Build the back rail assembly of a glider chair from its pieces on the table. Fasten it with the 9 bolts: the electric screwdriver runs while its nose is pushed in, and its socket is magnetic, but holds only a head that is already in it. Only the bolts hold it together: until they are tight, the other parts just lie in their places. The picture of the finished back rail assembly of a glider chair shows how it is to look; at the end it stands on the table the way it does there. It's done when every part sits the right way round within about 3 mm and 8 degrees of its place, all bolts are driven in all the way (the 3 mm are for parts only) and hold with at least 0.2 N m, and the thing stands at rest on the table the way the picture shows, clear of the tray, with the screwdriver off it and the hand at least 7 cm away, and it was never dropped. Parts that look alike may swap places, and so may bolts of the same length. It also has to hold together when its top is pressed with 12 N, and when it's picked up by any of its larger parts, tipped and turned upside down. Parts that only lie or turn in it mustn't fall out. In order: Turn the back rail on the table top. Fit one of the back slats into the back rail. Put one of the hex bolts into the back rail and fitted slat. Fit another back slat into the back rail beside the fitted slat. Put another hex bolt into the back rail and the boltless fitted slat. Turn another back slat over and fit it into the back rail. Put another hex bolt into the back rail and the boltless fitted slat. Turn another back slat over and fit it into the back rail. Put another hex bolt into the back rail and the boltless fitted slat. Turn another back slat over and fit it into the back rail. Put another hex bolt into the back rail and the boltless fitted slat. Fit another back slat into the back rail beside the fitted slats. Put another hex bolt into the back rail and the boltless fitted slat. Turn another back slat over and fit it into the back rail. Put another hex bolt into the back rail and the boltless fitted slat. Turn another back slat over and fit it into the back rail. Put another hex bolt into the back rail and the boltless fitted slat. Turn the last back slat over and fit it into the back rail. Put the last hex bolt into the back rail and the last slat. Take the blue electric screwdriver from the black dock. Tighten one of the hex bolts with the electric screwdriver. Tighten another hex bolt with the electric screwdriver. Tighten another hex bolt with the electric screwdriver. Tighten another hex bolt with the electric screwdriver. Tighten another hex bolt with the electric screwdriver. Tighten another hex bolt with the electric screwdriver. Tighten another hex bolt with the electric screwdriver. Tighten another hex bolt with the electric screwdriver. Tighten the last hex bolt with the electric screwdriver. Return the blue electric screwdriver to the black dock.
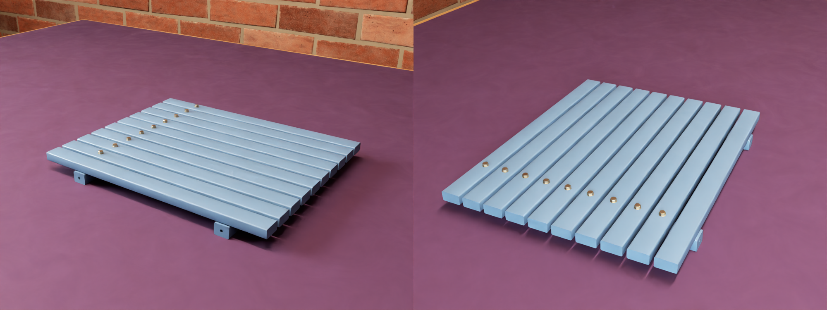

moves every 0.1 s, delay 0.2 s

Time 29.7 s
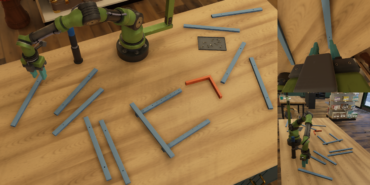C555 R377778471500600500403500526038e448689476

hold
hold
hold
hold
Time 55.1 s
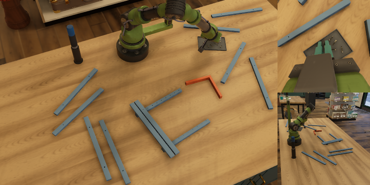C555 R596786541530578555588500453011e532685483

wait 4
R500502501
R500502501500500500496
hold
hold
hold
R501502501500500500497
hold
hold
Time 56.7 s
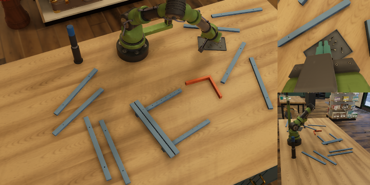C555 R596786541530578555588500453006e532685483

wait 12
R500500500500500500490
R500496500
R500490500
R498484498499501501500
R494482493498501502500
R489481485496502502500
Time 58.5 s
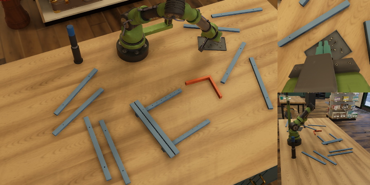C555 R596783541530578555588500453006e530682484

R483483477493503504500
R476488471490503506500
R472493465489504507500
R470496463489505508500
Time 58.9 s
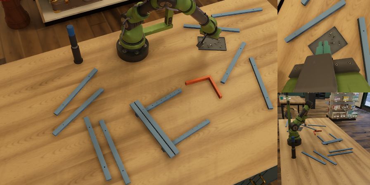C555 R590775533528584547586500449006e519671492

R470498461488505508500
R471499460488504508500
R471498459488504509500
R470498458488505509500
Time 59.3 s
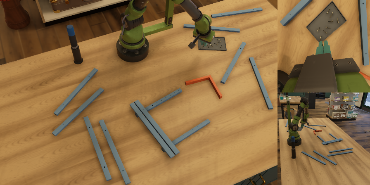C555 R577773517521593530582500443006e510663501

R470499459489505509500
R469500460489505509500
R469500459489505509500
R470500459489504510500
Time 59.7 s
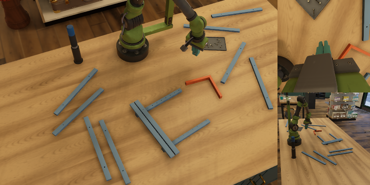C555 R564772499510599513578500437006e505661507

R470500460489504510500
R470501460489505510500
R470501460489505510500
R470501460489504511500
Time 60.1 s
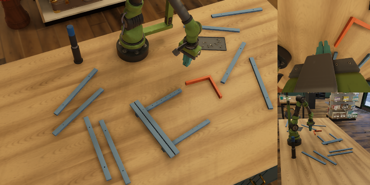C555 R550772481496600496573500432006e503660507

R470501460490504511500
R470502460490505511500
R470502459490505511500
R470502458490504511500
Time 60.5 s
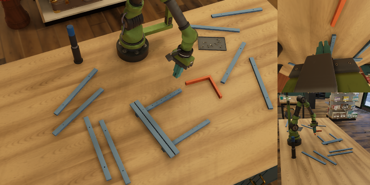C555 R537773463479596482568501427006e505661504

R470502458490505511500
R470502459491505511500
R470502460491504512500
R471504460491504512500
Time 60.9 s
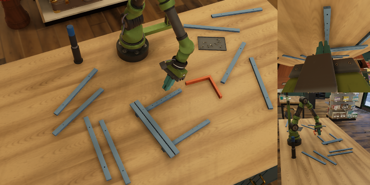C555 R523773445462588471562501421006e509665497

R474505464492504511500
R479506470493503509500
R484506478495502506500
R491506487497501504500
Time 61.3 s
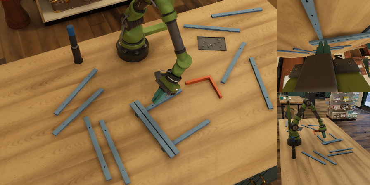C555 R511775429446577465556501417006e514671488

R496504493
hold
R499501500500500500500
hold
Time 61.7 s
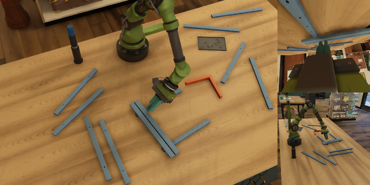C555 R507777424442572462555501416006e516673485

R500500500
hold
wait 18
R498501502501500501500
R495501504502500501500
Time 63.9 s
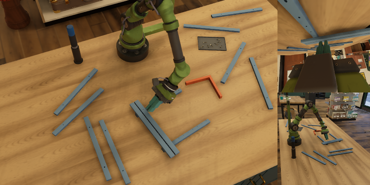C555 R507777424442572462555501416006e516673485

R492502507503500501500
R489503510504500502500
R490503509504500502500
R492502506504500502500
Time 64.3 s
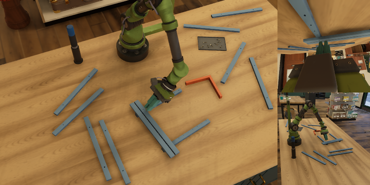C555 R504778427440573466555506417006e515673486

R495502503
hold
R500502500
hold
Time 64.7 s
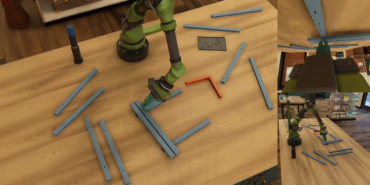C555 R501779429439573468555509417006e515673485

R501501500
R500502500
R500502500
R500502500
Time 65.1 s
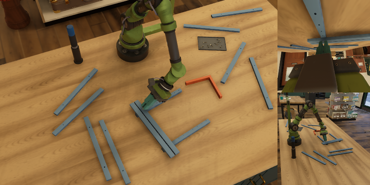C555 R502780429439573468555509417006e515673485

R500503500
R500504501
hold
hold
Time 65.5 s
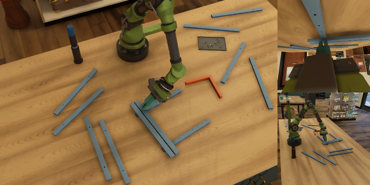C555 R502780429439572468555509417006e516673485

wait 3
R500503501
R500501501
R499499501
R499498501
R500497500
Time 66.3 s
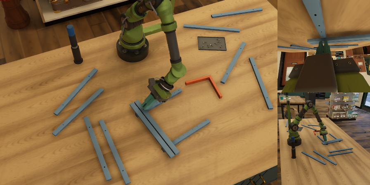C555 R502780429439573468555509417006e515673485

R500499500
hold
R500501500
R500501500
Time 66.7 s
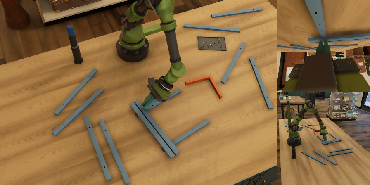C555 R501779429439573468555509417006e515673485

R500502500
hold
R500501500
R500502500
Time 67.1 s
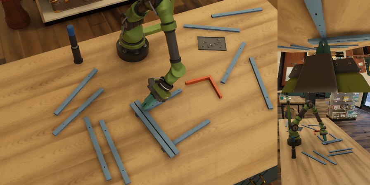C555 R501780429439573468555509417006e515673485

R500503500
hold
R500504500
hold
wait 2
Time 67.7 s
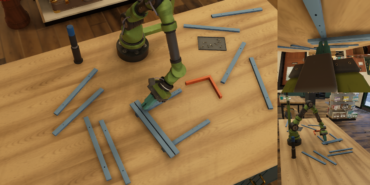C555 R501780429438572468554509417006e516673485

hold
R500502500
R500500500
R502497498500500499500
R505495495498500498500
R508495491496500497500
R511496489495500497500
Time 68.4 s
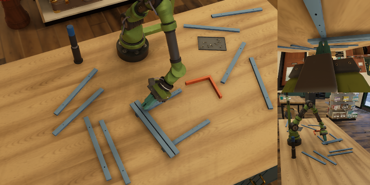C555 R502779428439573468555509417006e515673485

R510498490496500498500
R507500493497500498500
R504500496
hold
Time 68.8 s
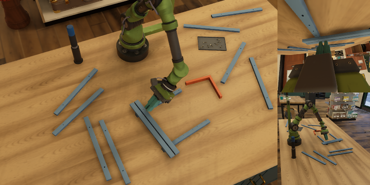C555 R506778424442573463555501416006e516673485

R500500500
hold
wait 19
R499500501
R497500504502500501500
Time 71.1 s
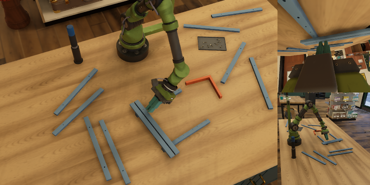C555 R507778424443573463555500416006e516673485

R493501507503500502500
R490502510504500503500
R490502510504500503500
R492502508504500502500
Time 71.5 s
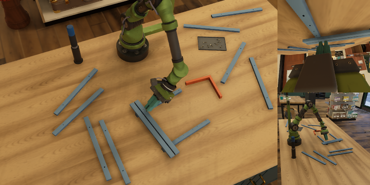C555 R504778426441573465555505417006e515673485

R495502505
R498502503
R499502501
hold
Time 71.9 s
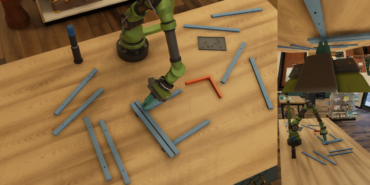C555 R502779429440573468555509417006e515672486

R500501500
R500502500
hold
R500501500
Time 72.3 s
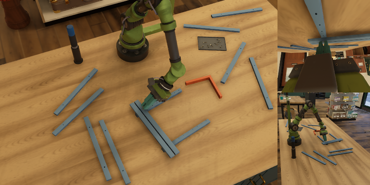C555 R502780429440573468555509417006e515673485

R500502500
hold
R499501500
hold
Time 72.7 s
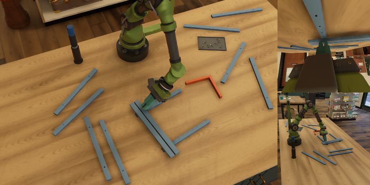C555 R501780429440573468555509417006e515673485

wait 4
R500501500
hold
R501501500
R501501501500500500515
R500500501500500500506
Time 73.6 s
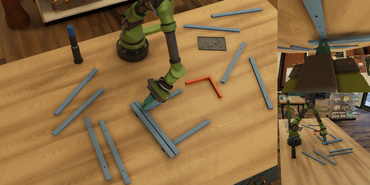C555 R501781429440573468555509417006e516673485

R500500500
hold
hold
hold
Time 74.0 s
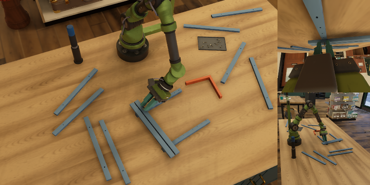C555 R502781429440573468555509417021e516673485

hold
hold
hold
hold
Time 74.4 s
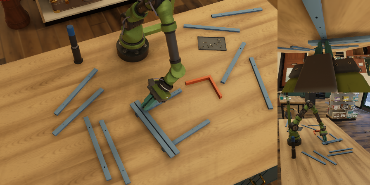C555 R502781429440573468555509417012e516673485

hold
hold
hold
hold
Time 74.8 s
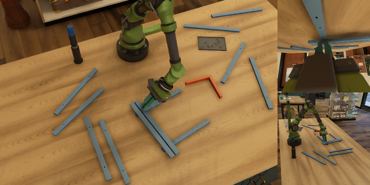C555 R502781429440573468555509417012e516673485

hold
hold
hold
hold
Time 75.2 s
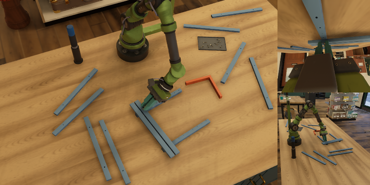C555 R502781429440573468555509417012e516673485

hold
hold
hold
hold
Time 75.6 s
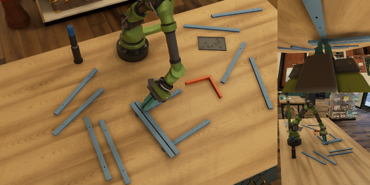C555 R502781429440573468555509417012e516673485

hold
hold
hold
hold
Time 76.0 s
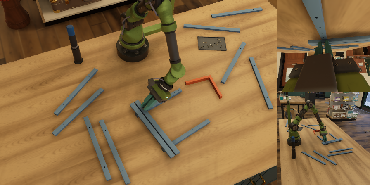C555 R502781429440573468555509417012e516673485

hold
hold
hold
hold
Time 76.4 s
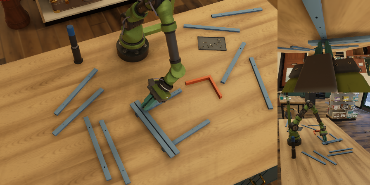C555 R502781429440573468555509417012e516673485

hold
hold
hold
hold
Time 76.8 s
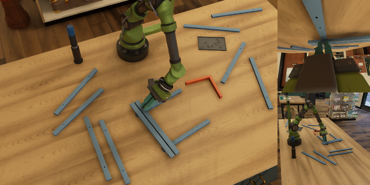C555 R502781429440573468555509417012e516673485

hold
hold
hold
hold
